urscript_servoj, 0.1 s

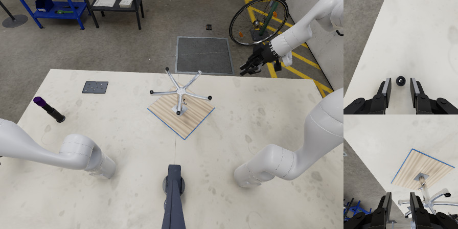R joints -24 17 -9 100 -29 67 103, 480 -301 1041, 13 48 -87, -97 26 0, 30. L joints -91 45 17 108 -63 49 140, 114 802 803, 48 13 -87, 26 -97 0, 32. Camera -93 4 1570, 51 3 -86, 6 -100 0
servoj([-0.4258, 0.2889, -0.1583, 1.7483, -0.5148, 1.1683, 1.8032]) # right
rq_move(164) # right
servoj([-1.5932, 0.7846, 0.2928, 1.8847, -1.0976, 0.8469, 2.4432]) # left
rq_move(161) # left

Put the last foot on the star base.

servoj([-0.4256, 0.2887, -0.1582, 1.7482, -0.5145, 1.1683, 1.8023]) # right
servoj([-1.5853, 0.8051, 0.2758, 1.8876, -1.1275, 0.8208, 2.4599]) # left
